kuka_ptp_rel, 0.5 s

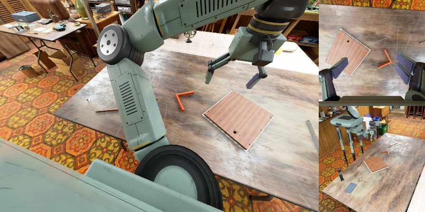R joints -46 113 53 112 54 112 97, 556 -103 1062, 1 0 -100, -4 100 0, 116. Torso joints 580. Base. Head 19 53. Camera 226 23 1300, 56 19 -80, 32 -95 0

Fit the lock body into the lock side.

PTP_REL {A1 -20.12, A2 -2.81, A3 -0.71, A4 9.74, A5 1.09, A6 -4.23, A7 4.80}
GRIP(53.1)
SET_torso({t1 -0.9})
